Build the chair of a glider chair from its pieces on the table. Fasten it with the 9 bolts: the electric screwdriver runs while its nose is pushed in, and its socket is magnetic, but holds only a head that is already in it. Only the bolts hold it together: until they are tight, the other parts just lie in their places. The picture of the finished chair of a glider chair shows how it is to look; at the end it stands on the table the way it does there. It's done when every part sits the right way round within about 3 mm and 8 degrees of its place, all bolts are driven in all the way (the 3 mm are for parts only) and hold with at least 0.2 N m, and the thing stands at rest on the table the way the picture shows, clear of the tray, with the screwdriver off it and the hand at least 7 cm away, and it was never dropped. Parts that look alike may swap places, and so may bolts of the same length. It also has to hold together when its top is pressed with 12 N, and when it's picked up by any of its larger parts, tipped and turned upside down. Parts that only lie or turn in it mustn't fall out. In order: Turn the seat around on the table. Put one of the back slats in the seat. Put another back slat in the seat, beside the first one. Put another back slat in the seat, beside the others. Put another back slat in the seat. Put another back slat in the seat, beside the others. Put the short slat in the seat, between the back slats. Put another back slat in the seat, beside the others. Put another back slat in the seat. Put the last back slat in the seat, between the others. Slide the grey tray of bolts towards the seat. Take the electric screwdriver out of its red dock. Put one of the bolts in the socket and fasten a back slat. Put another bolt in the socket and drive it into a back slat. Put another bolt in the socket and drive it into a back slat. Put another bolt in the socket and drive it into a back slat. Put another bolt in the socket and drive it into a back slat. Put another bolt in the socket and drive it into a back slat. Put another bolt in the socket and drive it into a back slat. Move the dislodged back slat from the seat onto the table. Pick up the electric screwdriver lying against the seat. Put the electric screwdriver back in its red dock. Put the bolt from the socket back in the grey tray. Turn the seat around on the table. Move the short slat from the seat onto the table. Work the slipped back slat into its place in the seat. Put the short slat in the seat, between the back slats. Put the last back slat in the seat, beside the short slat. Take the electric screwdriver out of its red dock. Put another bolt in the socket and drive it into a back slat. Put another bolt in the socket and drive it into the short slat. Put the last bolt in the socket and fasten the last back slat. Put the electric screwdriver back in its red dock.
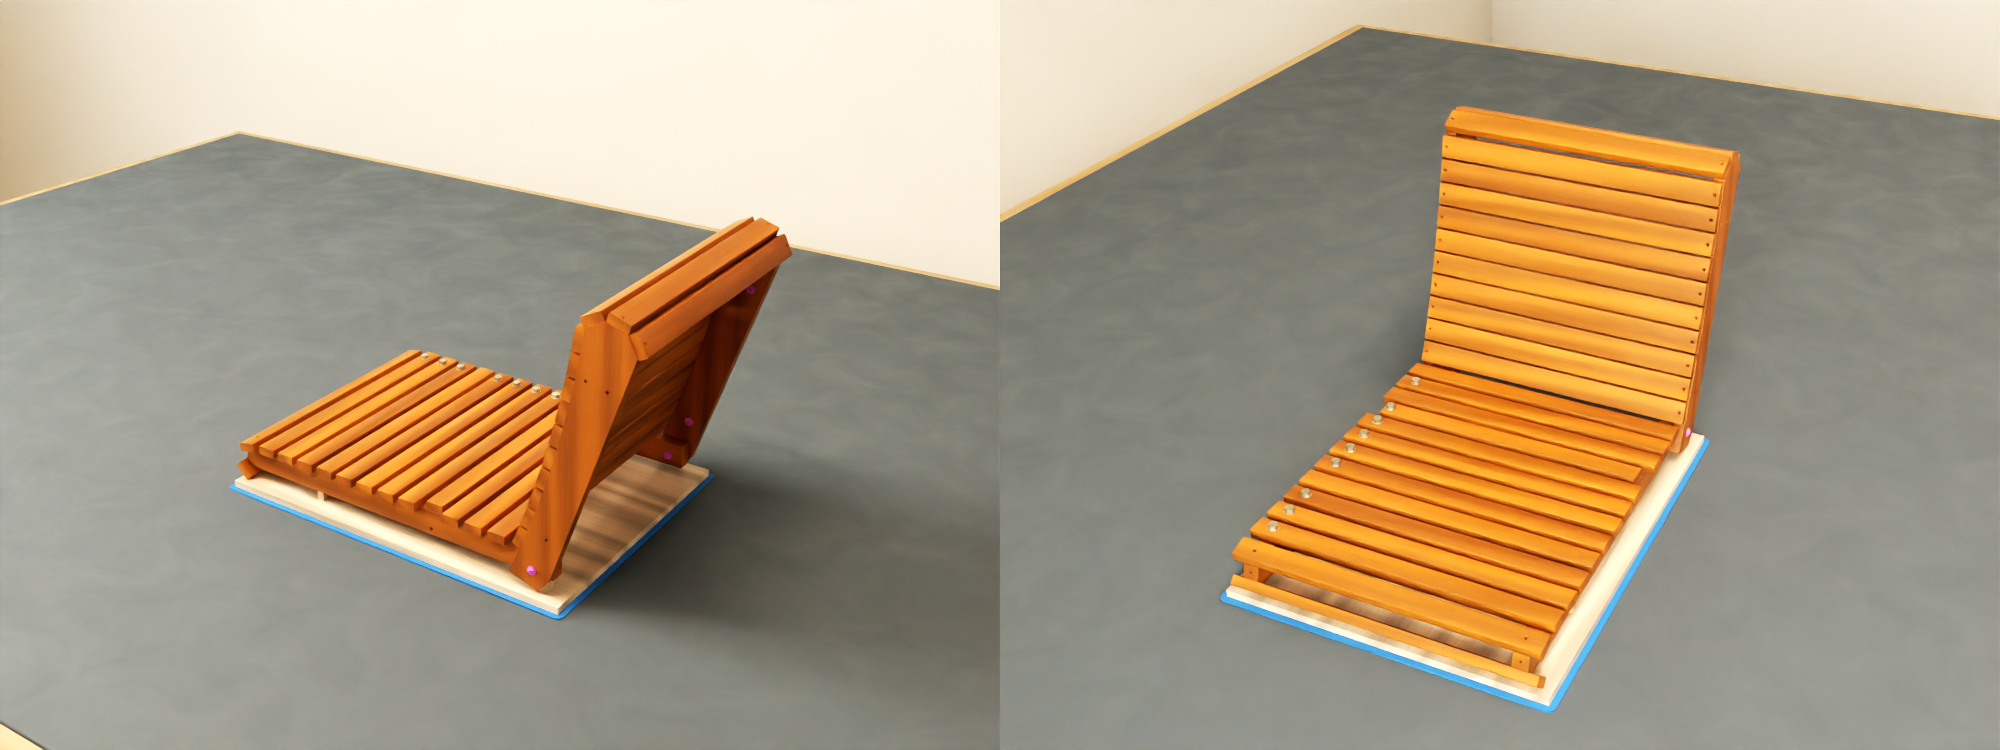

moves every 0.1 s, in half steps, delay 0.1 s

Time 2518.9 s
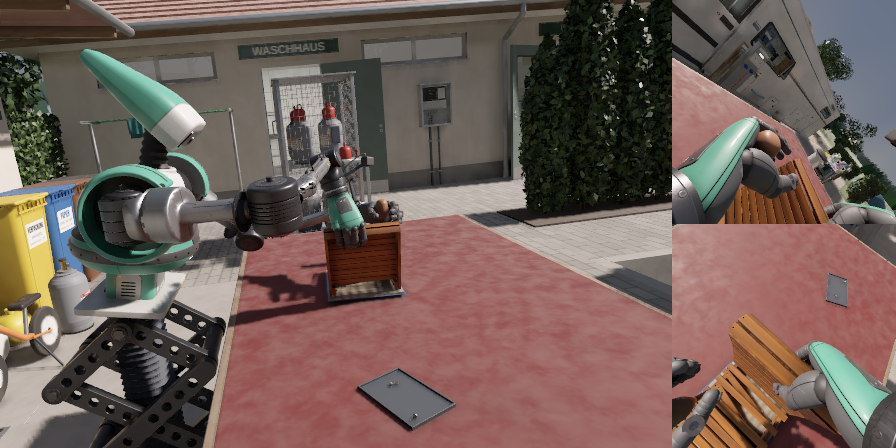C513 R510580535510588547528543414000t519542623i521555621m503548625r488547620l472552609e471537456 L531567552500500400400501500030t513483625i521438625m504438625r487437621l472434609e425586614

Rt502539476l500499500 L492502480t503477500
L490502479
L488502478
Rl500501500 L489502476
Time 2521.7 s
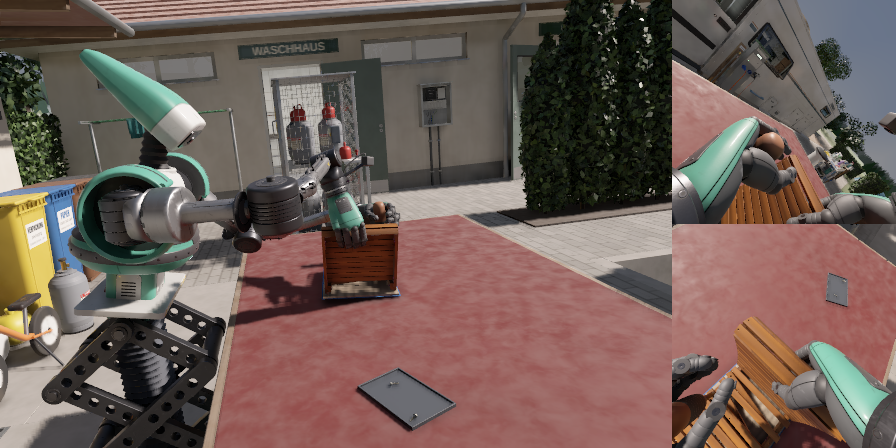C513 R510580535510588547527543414000t521542623i521557621m505547625r489546619l473551609e471537456 L528568548500502400400503500019t515472624i521438625m504438625r487437621l472434609e423588614

hold
L496502488
Rt500539476m500488493
Rm501487493
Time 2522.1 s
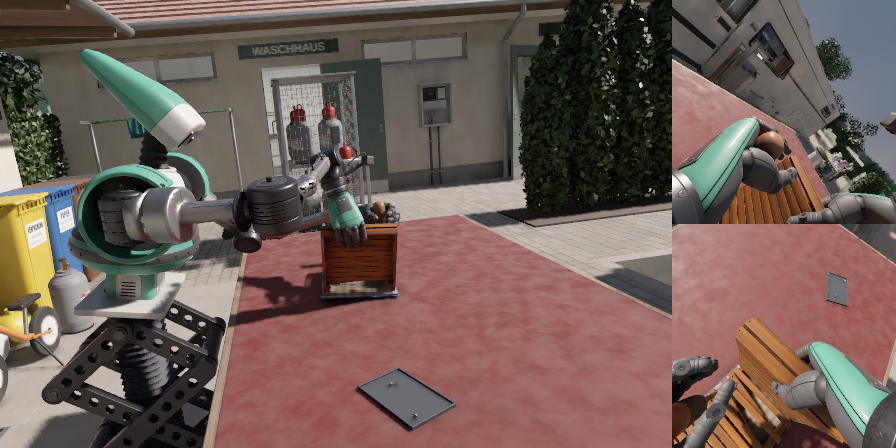C513 R510580535510587548527544414000t522542623i520557621m505548625r489546619l473551609e471537455 L528568547500501400400503500019t515472625i521438625m504438625r487437621l472435609e423588614

hold
hold
Rm502489494
Rm502487493
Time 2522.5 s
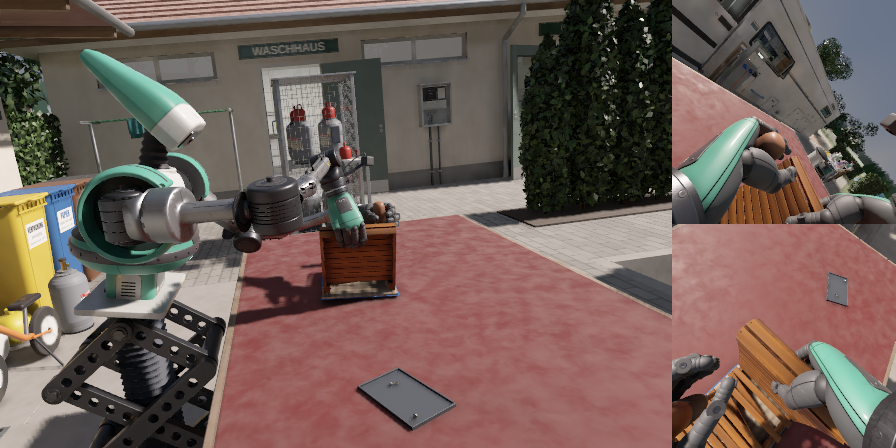C513 R510580535510588547527543414000t522543623i521557622m503547625r489546619l473551609e471537456 L528568547500501400400502500018t515471625i521438625m504438625r487437621l472434609e423588614

hold
hold
Rm501486492
hold
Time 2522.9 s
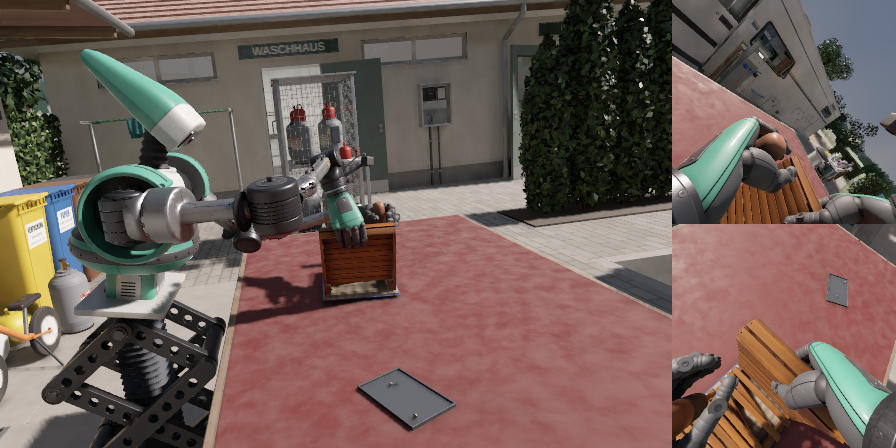C513 R510580536510588547528543414000t523542623i521557622m505548626r489546619l473552609e471537456 L528568547500501400400502500018t515471625i521438625m504438625r487437621l472434609e423588614

hold
hold
hold
hold
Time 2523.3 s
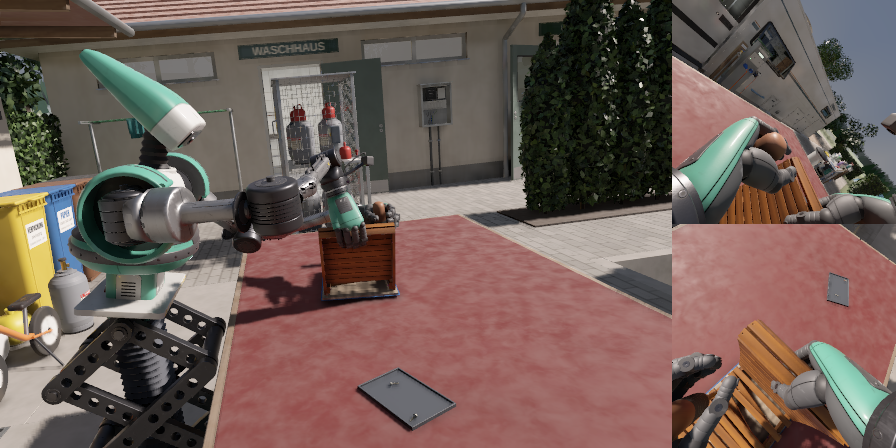C513 R510580536510587548528544414000t523542623i521557622m504548625r489546619l473552609e471537456 L528568547500501400400502500018t515470625i521438625m504438625r487437621l472435609e423588614

hold
hold
Rm501489493l499500500
Rm501487492
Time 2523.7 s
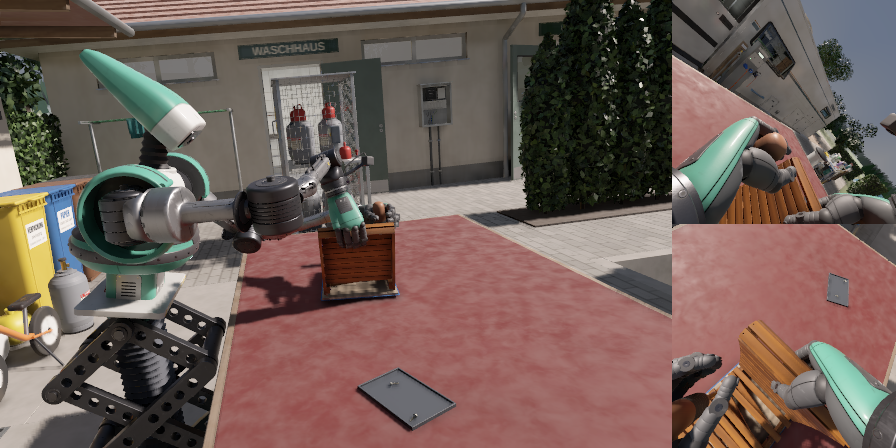C513 R510580536510588547528543414000t523543623i521557622m504548625r489546619l473551609e471537456 L528568547500500400400502500017t515470625i521438625m504438625r487437621l472434609e423588614

hold
hold
Rm501487493
hold
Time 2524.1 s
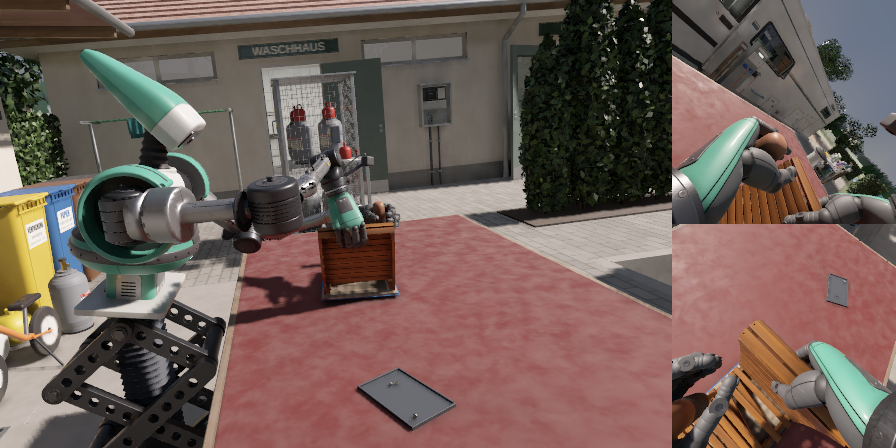C513 R510580536510588547528543414000t523543623i521557622m504548625r489546619l472552609e471537456 L528568547500500400400502500017t515470625i521438625m504438625r487437621l472434609e423588614

Rm501489493
Rm501487493
Rm501489493
Rm502487493
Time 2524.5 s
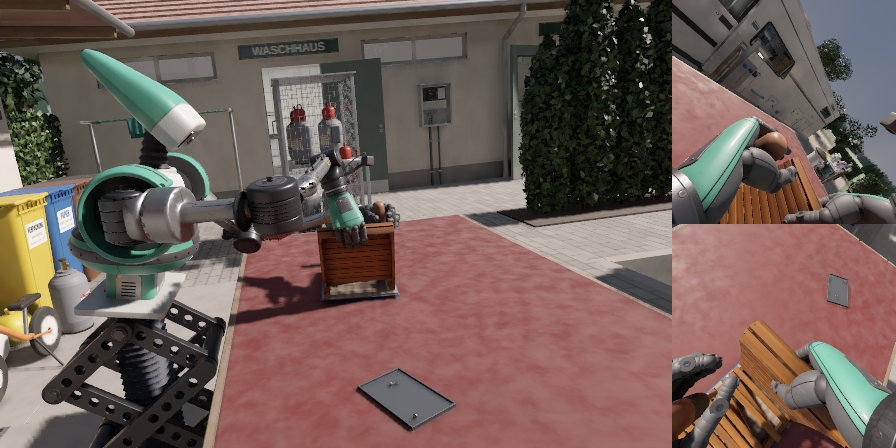C513 R510580536510588547528543414000t524543623i521557622m504548625r489546619l472552609e471537456 L528568547500500400400502500018t515471625i521438625m504438625r487437621l472435609e423588614

hold
hold
Rm502488494
hold
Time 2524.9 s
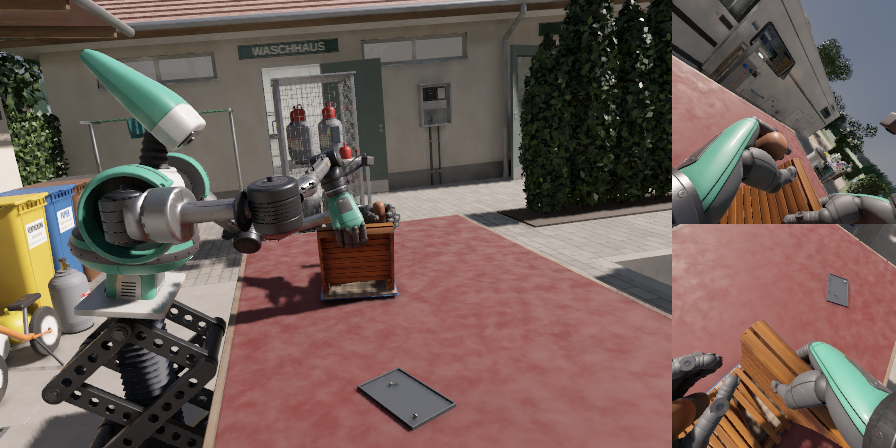C513 R510580536510588547528543414000t524543623i521557622m503547624r489546619l472552609e471537456 L528568547500500400400502500018t515471625i521438625m504438625r487437621l472434609e423588614

Rm502487493
Rm502489493l500501500
Rm502486492
hold
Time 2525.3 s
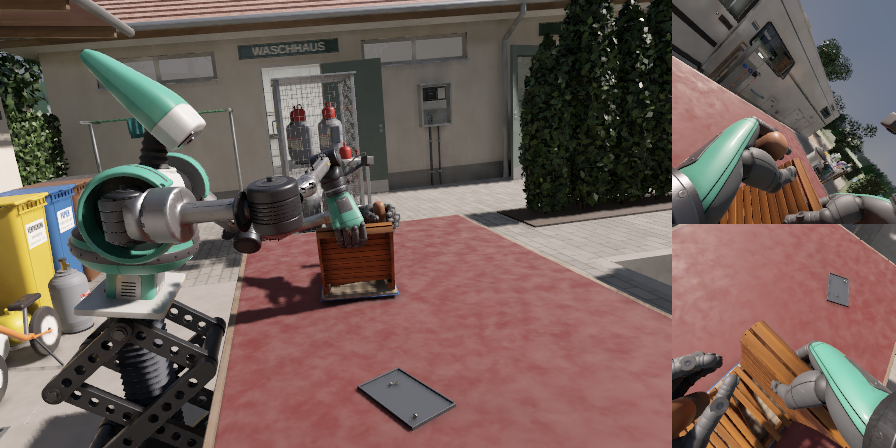C513 R510580536509587548528544414000t524543623i521557622m504548625r489546619l472552609e471537456 L528568547500500400400502500017t515470625i521438625m504438625r487437621l472434609e423588614

Rm502487493l500499499
hold
hold
hold
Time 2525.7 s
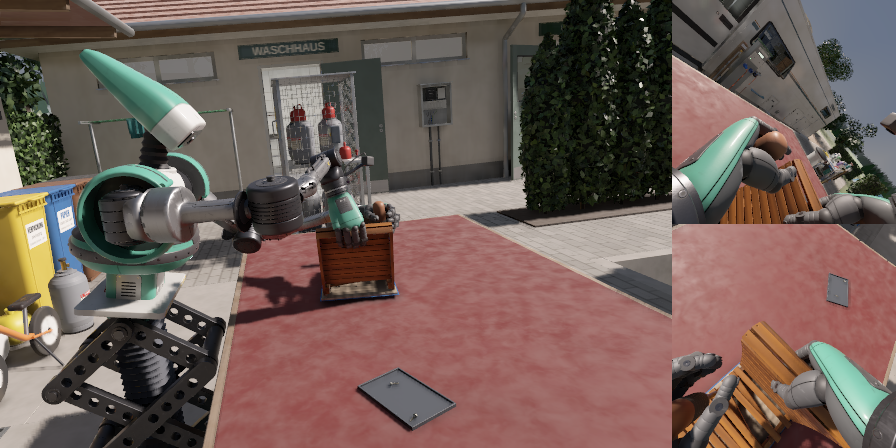C513 R510580536509588547528543414000t524543623i521557622m505548625r489546619l473551608e471537456 L528568547500500400400502500017t515470625i521438625m504438625r487437621l472434609e423588614

hold
hold
hold
hold
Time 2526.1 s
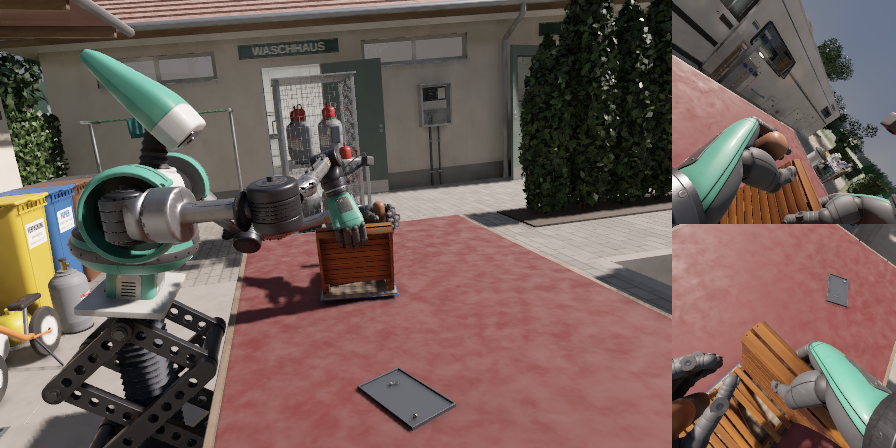C513 R510580536510588547528543414000t523543623i521557622m505548625r489546619l472551608e471537456 L528568547500500400400501500017t515470625i521438625m504438625r487437621l472434609e423588614

hold
hold
hold
hold
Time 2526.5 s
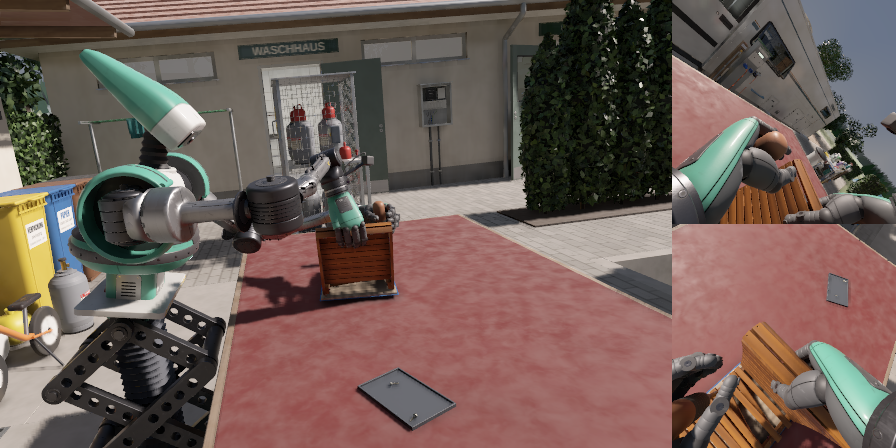C513 R510580536510588547528543414000t524543622i521557622m505548625r489546619l472551608e471537456 L528568547500500400400502500017t515470625i521438625m504438625r487437621l472434609e423588614

hold
hold
hold
hold
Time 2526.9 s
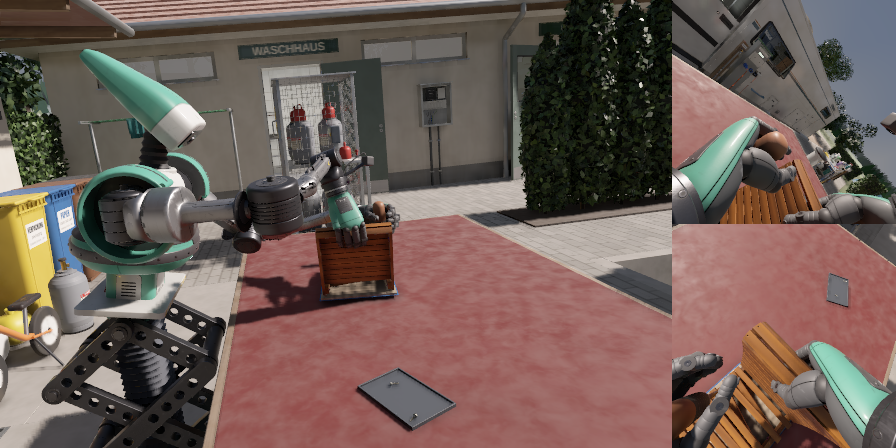C513 R510580536509588547528543414000t523543623i521557622m505548625r489546619l472551608e471537456 L528568547500500400400501500017t515470625i521438625m504438625r487437621l472434609e423588614

hold
hold
Rm500489493
Rm500486493
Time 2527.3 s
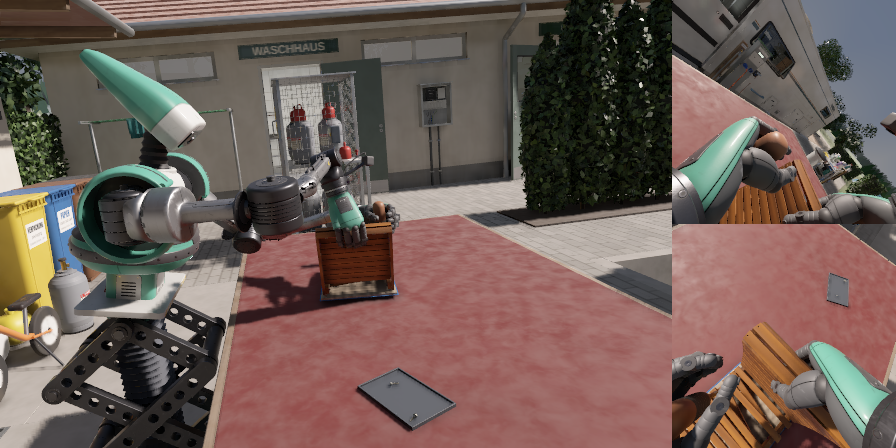C513 R510580536509588547528543414000t524543622i521557622m505548625r489546619l472551608e471537456 L528568547500500400400501500017t515470625i521438625m504438625r487437621l472434609e423588614

hold
hold
hold
hold
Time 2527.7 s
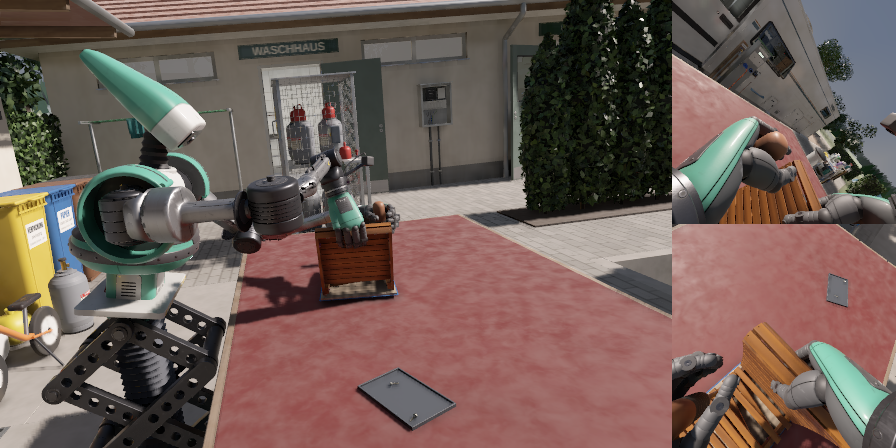C513 R510580536509588547528543414000t524543623i521557622m505548625r489546619l472551608e471537456 L528568547500499400400501500017t515470625i521438625m504438625r487437621l472434609e423588614

Rm501486492
hold
Rm501487492
hold
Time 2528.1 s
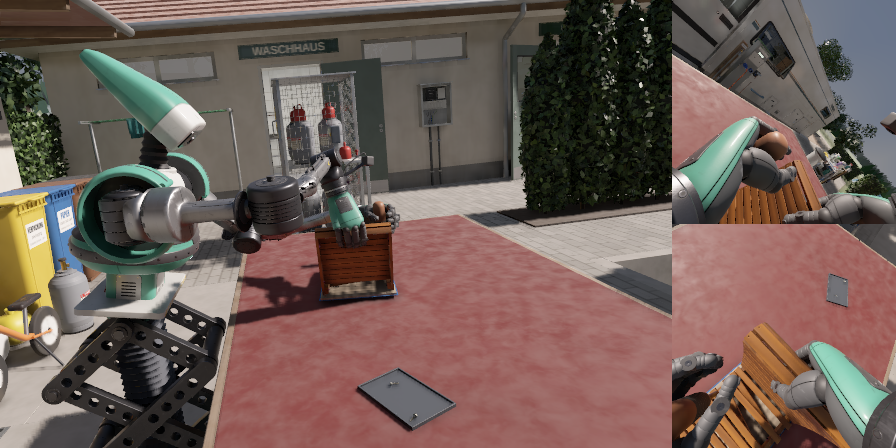C513 R510580536510588547528543414000t524543623i521557622m503547625r489546619l472551608e471537456 L528568547500500400400501500018t515470625i521438625m504438625r487437621l472434609e423588614

hold
hold
hold
hold
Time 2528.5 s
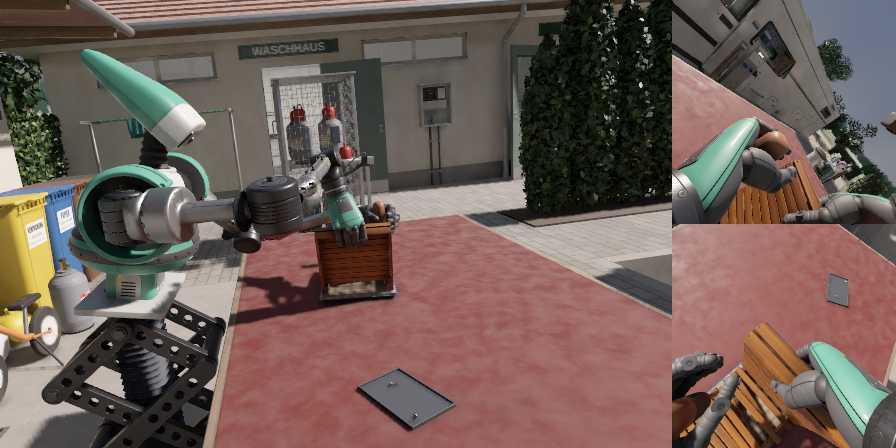C513 R510580536510588547528543414000t524543622i521557622m504548625r489546619l472551608e471537456 L528568547500500400400501500018t515471625i521438625m504438625r487437621l472434609e423588614

hold
hold
hold
hold
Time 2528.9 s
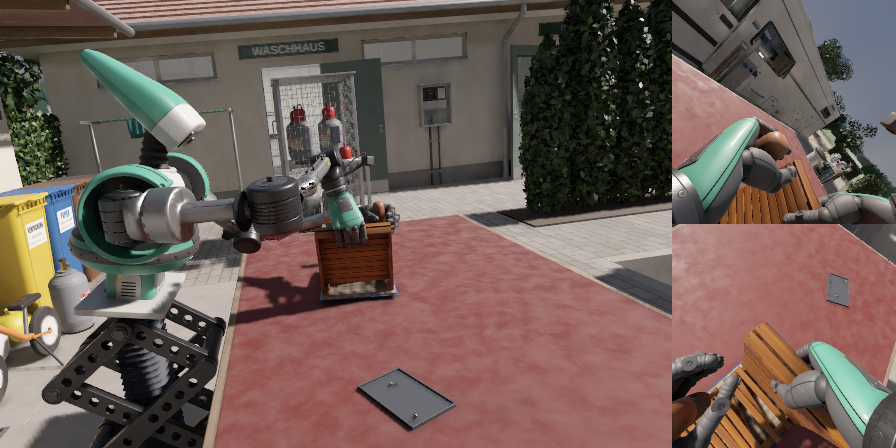C513 R510580536509588547528543414000t524543622i521557622m504547625r489546619l472551608e471537456 L528568547500500400400501500017t515470625i521438625m504438625r487437621l472434609e423588614

L498498496
hold
hold
L497500493502500501500
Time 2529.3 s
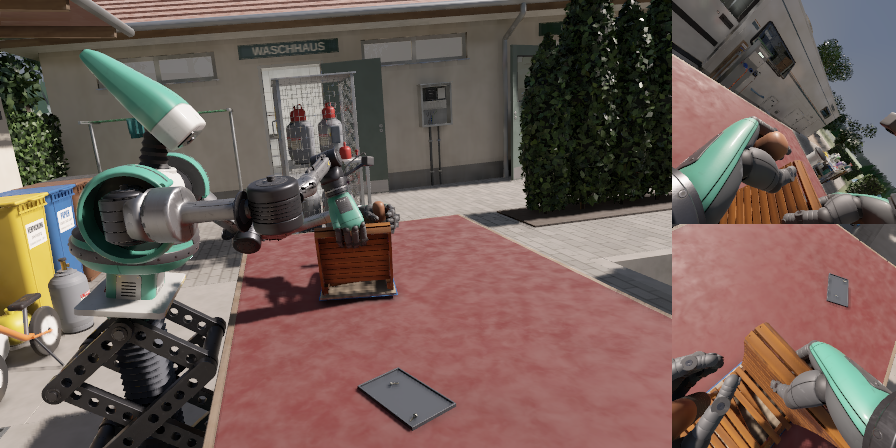C513 R510580536510588547528543414000t524543623i521557622m504547625r489546619l472551608e471537456 L528568547500499400400501500017t515470625i521438625m504438625r487437621l472434609e423588614

L495502490504500501500
L495504490508500498500
L493504488509500497500
L492504487510498495500
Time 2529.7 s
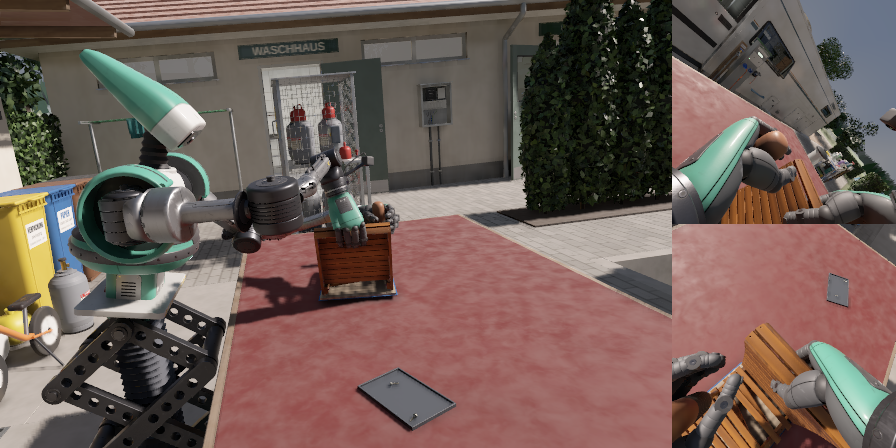C513 R510580536509588547528543414000t524543622i520557622m504547625r489546619l472551608e471537456 L527569546500502400400503500017t515470625i521438625m504438625r487437621l472434609e423588614

L493504486510498495500
L492504487509500497500
L495502490506500499500
hold
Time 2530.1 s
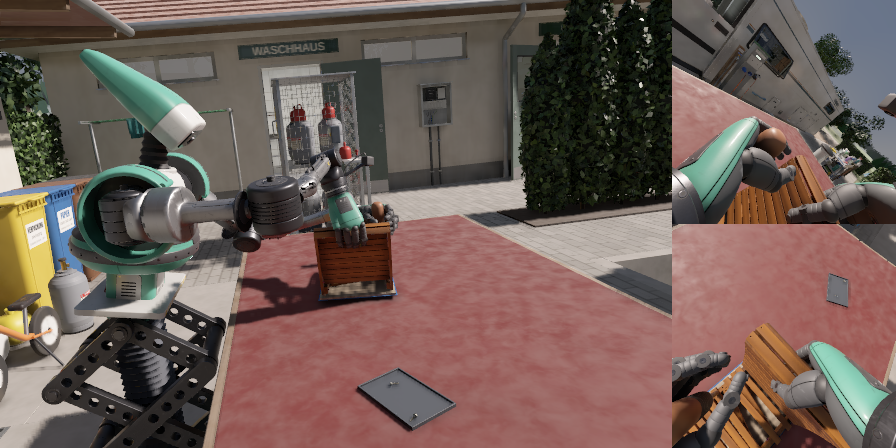C513 R510580536510588547528543414000t524543623i521557622m504547625r489546619l472551608e471537456 L526570545501509400400507500016t515469624i521438625m504438625r487437621l472434609e422587615

hold
hold
hold
hold
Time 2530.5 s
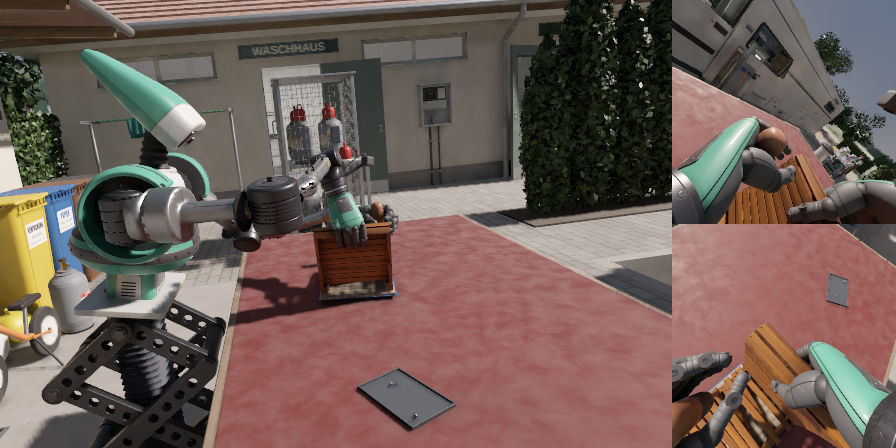C513 R510580536509588547528543414000t524543622i521557622m504547625r489546619l472551608e471537456 L526570545500510400400507500017t515470624i521438625m504438625r487437621l472434609e422587615

hold
hold
Rm502489494
Rm502487493
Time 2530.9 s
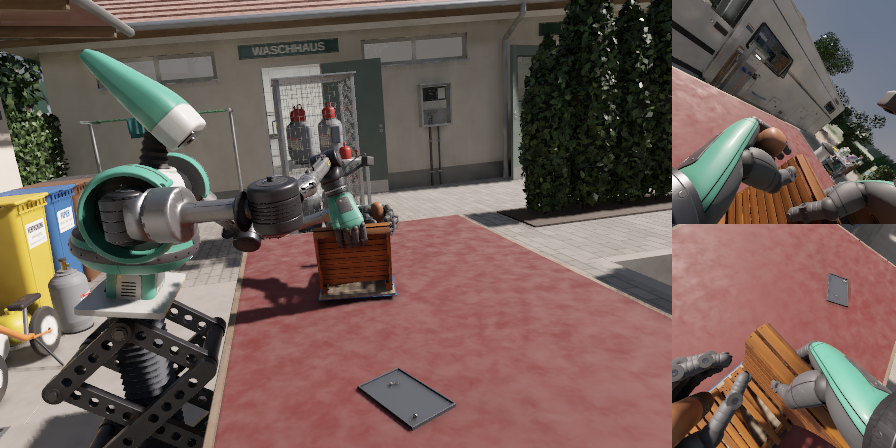C513 R510580536510588547528543414000t524543623i521557622m504547625r489546619l472551608e471537456 L526570545501510400400507500018t515471625i521438625m504438625r487437621l472435609e422587615

hold
Rm502489493
Rm502487493
hold
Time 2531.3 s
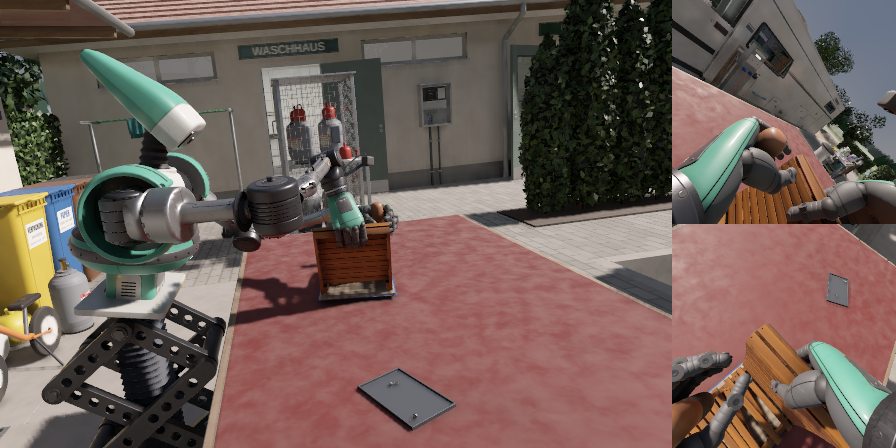C513 R510580536509588547528543414000t524543622i521557622m504547625r489546619l472551608e471537456 L526570544500510400400507500020t515472625i521438625m504438625r487437621l472435609e422587615

hold
hold
hold
Rm501489493
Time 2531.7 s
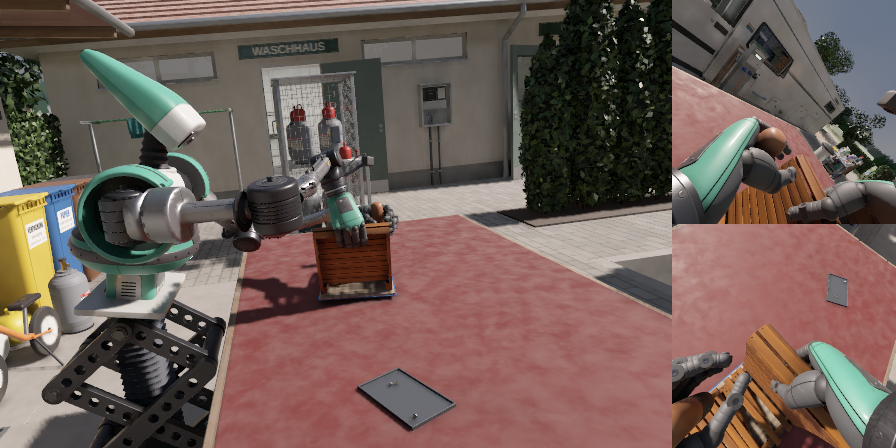C513 R510580536510588547528543414000t524543623i520557622m504547625r489546619l472551608e471537456 L526570544500510400400507500018t515471625i521438625m504438625r487437621l472435609e422587615

Rm502487493 L497500493503500499500
L495502490504500498500
Rm501487493 L492502487508500495500
L491504485508500495500
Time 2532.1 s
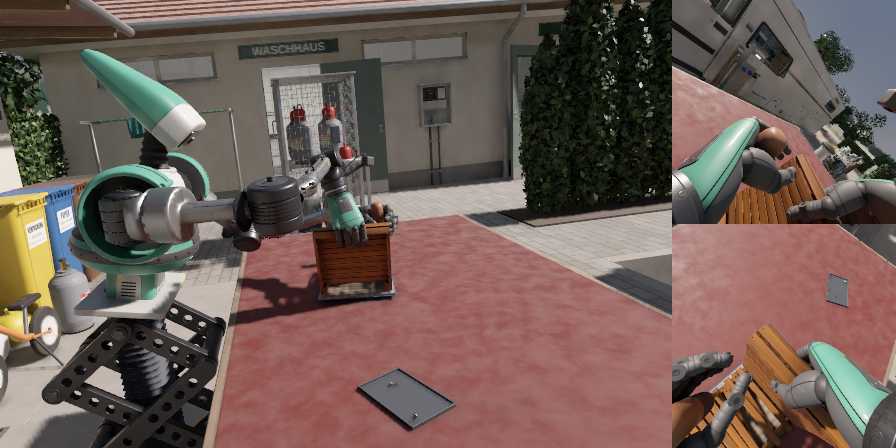C513 R510580536510588547528543414000t524543623i521557622m503547625r489546619l472551608e471537456 L526570544500511401400507500019t515472625i521438625m504438625r487437621l472435609e422587615

L490504482509500494500
L492504480509500494500
L492502483
L493502486
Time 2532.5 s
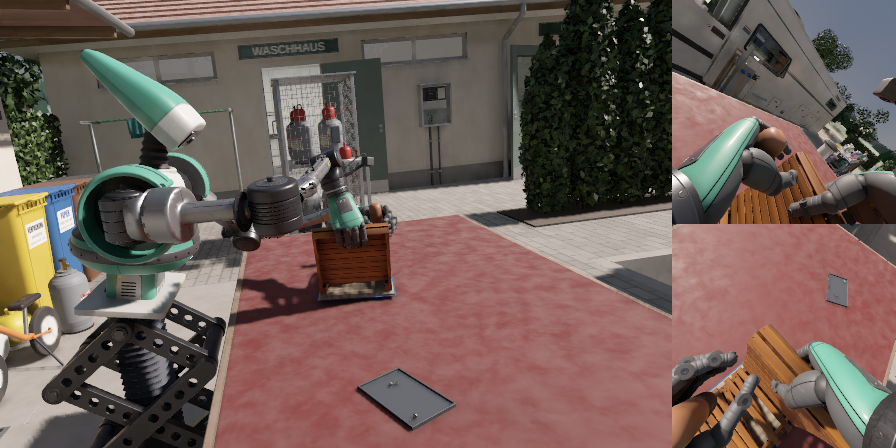C513 R510580535510588547528543414000t524543622i520558622m504547625r489546619l472551608e471537456 L525571543501515401401510501024t515477625i521438625m504438625r487437621l472435609e422587616

hold
hold
Rt499537477
hold
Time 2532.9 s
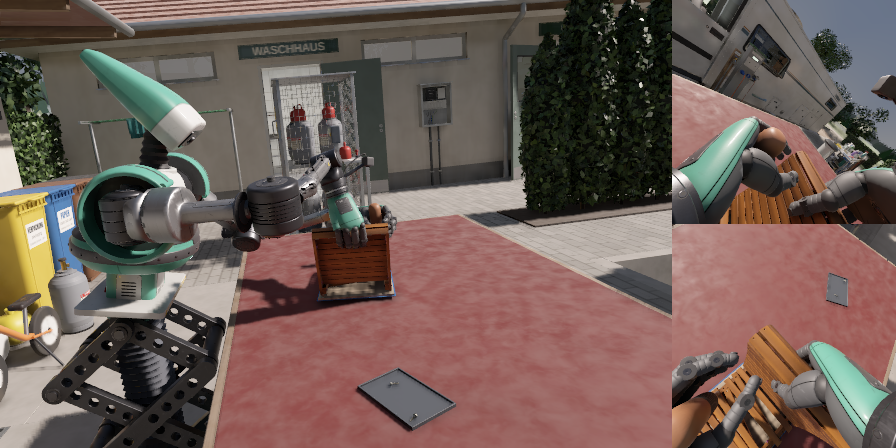C513 R510580535510588547528543414000t523544622i520558622m504547625r489546619l472551608e471538456 L525571543501515401401511501025t515477625i521438625m504438625r487437621l472435609e422587616

hold
hold
hold
hold
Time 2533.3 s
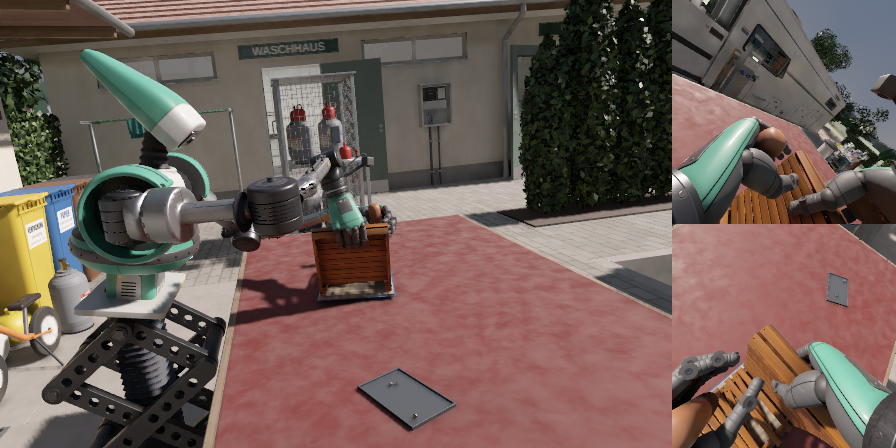C513 R510580535510588547528543414000t524544622i520557622m504547625r489546619l472551608e471538456 L525571542501515401401511501031t514484625i521438625m504438625r487437621l472435609e422587616

hold
hold
hold
hold
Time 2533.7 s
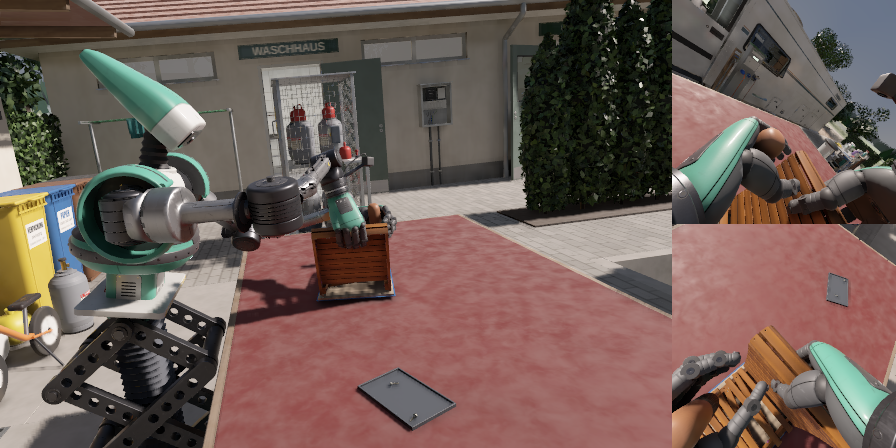C513 R510580535510588547528543414000t524543622i520558622m504547625r489546619l472551608e471538456 L525572542501516401401511501037t513490624i521438625m504438625r487437621l472435609e422587616

hold
Lt502475500
hold
Lt502476500
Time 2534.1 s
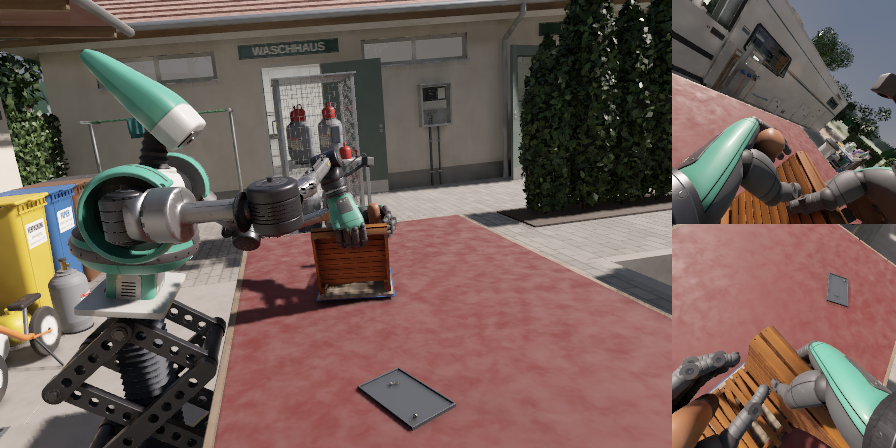C513 R510580535510588547528543414000t525543622i520558622m504547625r489546619l472551608e471538456 L525572542501517401401510501040t513493624i521438625m504438625r487437621l472435609e422587616

hold
hold
Lt503475501
hold
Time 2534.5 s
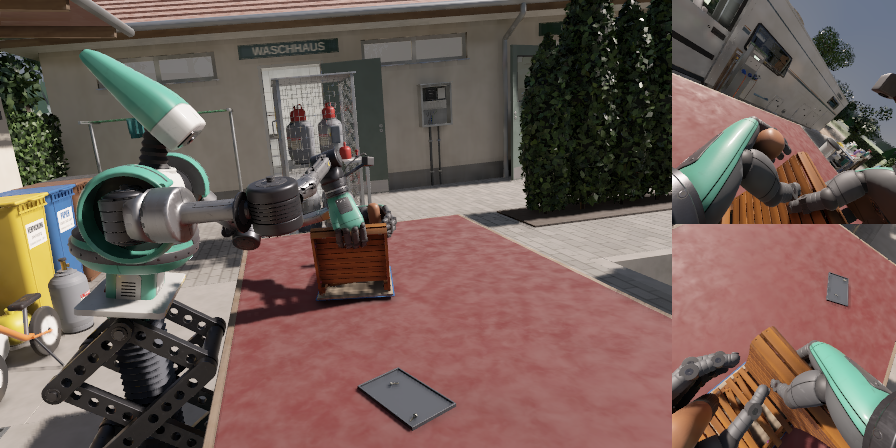C513 R510580535510588547528543414000t525544622i520558622m504547625r489546619l472551608e471538456 L525571542501517401400510501040t512493624i521438625m504438625r487437621l472435609e422586617

L497502491499500497500t503475501
Lt502476500
L497500491
hold
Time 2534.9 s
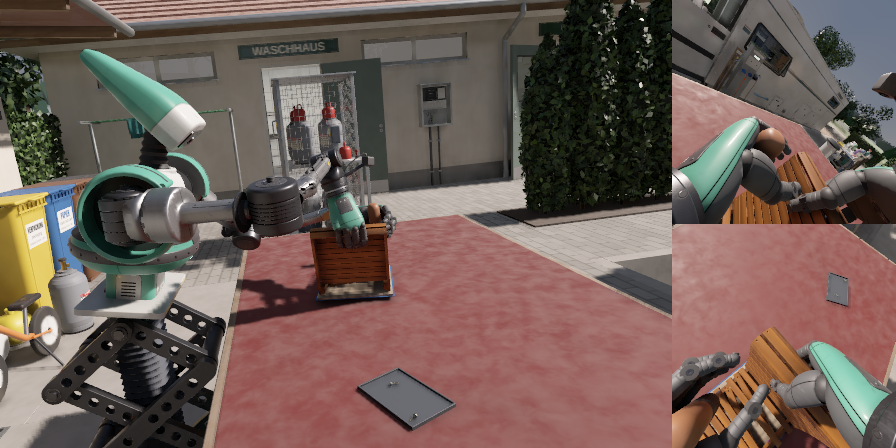C513 R510580535509587548527544414000t525544622i520558622m504547625r489546619l472551608e471538455 L525572542501517402400509501040t513493624i521438625m504438625r487437621l472435609e422586617

hold
hold
hold
hold
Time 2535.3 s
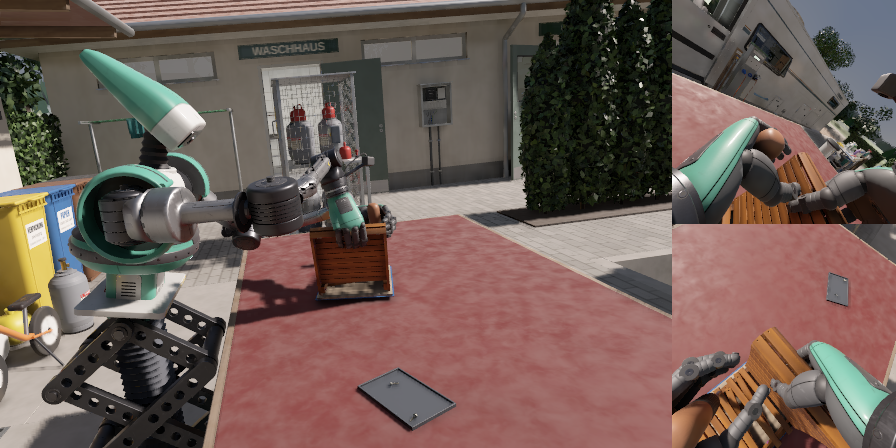C513 R510580535510588547527543414000t525544622i520558622m504547625r489546619l472551608e471538456 L525571542501517402400510501037t513490624i521438625m504438625r487437621l472435609e422586617

hold
hold
hold
hold
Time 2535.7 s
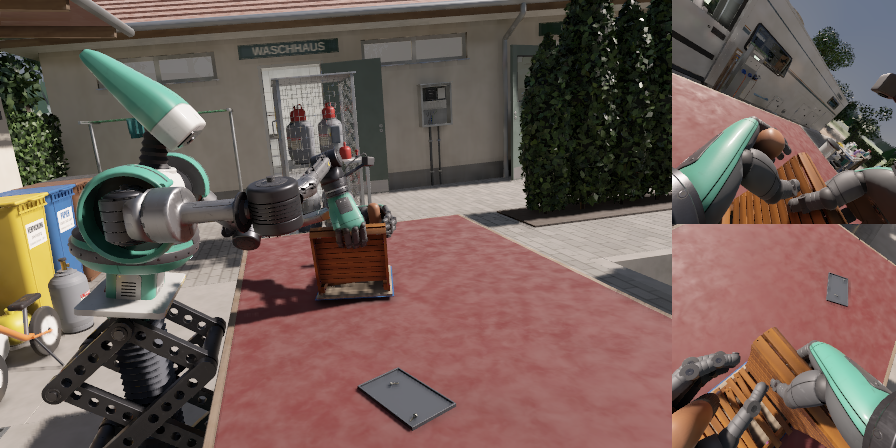C513 R510580535510588547527543414000t526544622i520558622m504547625r489546619l472551608e471538456 L525571542501517401400510501035t513488624i521438625m504438625r487437621l472435609e422586617

hold
hold
hold
hold
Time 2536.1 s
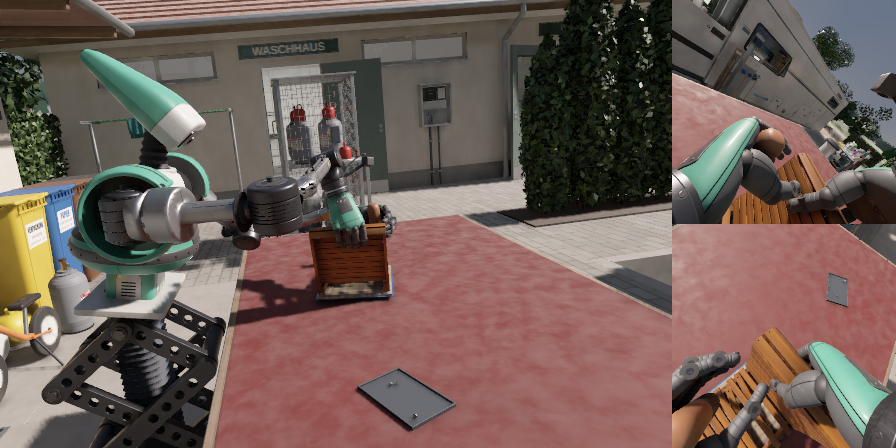C513 R510580535510588547527543414000t526544622i520558622m504547625r489546619l472551608e471538456 L525571542501517401400510501037t513490624i521438625m504438625r487437621l472435609e422586617

hold
hold
hold
hold
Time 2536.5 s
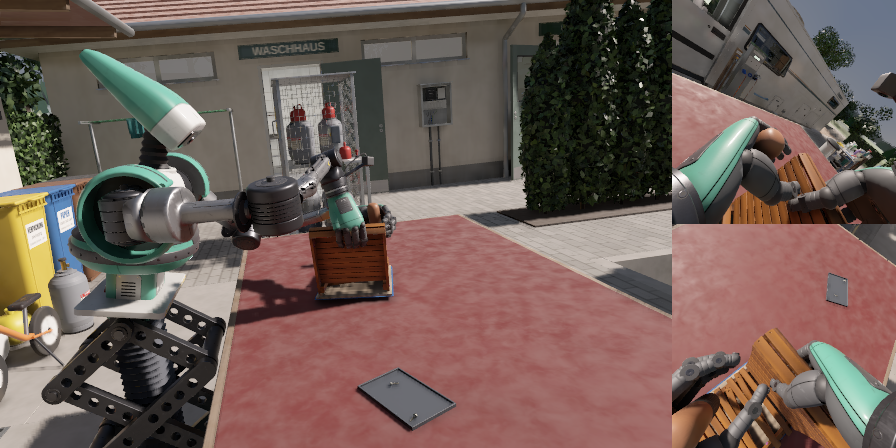C513 R510580535510588547527543414000t526544622i520558622m504547624r489546619l472551608e471538456 L525571542501517402400510501038t513491624i521438625m504438625r487437621l472435609e422586617

hold
hold
Rt496537477
hold
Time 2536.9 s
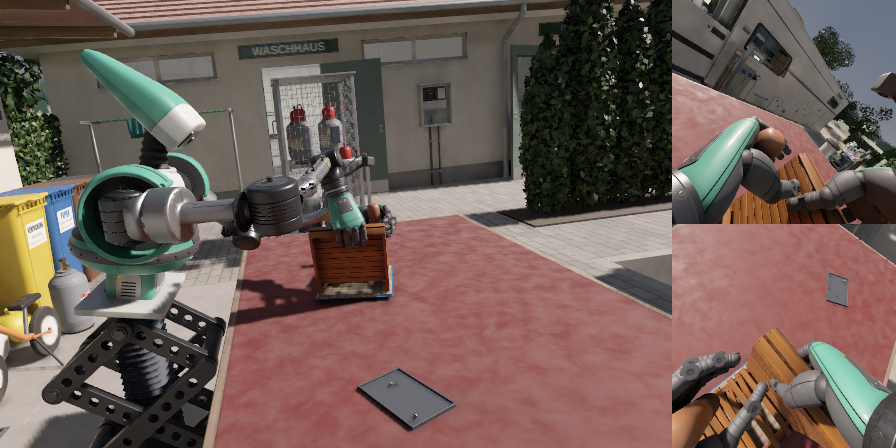C513 R510580535510588547527543414000t526544622i520557622m504546624r489546619l472551608e471538456 L524571542501517402400510501038t513491624i521438625m504438625r487437621l472435609e422586617

hold
hold
hold
hold
